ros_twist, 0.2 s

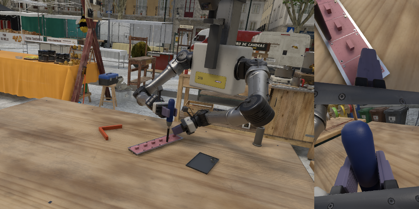R 462 44 173, 26 96 1, 96 -26 1, 31. L 378 13 45, 67 -57 -48, -65 -76 -1, 0. Base. Camera 1240 689 501, -69 -66 -28, -71 70 9

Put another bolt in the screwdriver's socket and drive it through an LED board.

right_twist: {linear: {x: -0.002, y: -0.002, z: -0.003}, angular: {x: 0.00, y: 0.00, z: 0.00}}
right_gripper: {position: 0.000}
left_twist: {linear: {x: 0.000, y: 0.000, z: 0.000}, angular: {x: 0.00, y: 0.00, z: 0.00}}
left_gripper: {position: 0.000}
cmd_vel: {linear: {x: 0.000, y: 0.000}, angular: {z: 0.00}}
